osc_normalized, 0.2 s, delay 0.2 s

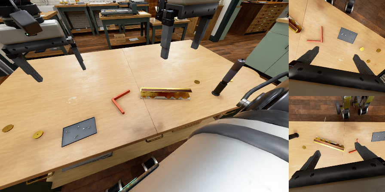R 292 -278 355, 0 0 -100, 0 100 0, 110. L 464 41 295, 0 0 -100, -1 100 0, 110. Base. Head -32 48. Camera 107 -42 466, 57 -35 -74, -53 -85 0

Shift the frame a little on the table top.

[0.000, -0.023, 0.000, 0.012, -0.007, -0.042, -1.00, 0.000, 0.000, 0.000, 0.000, 0.000, 0.000, -1.00, 0.000, 0.000, 0.000, 0.000, 0.000]
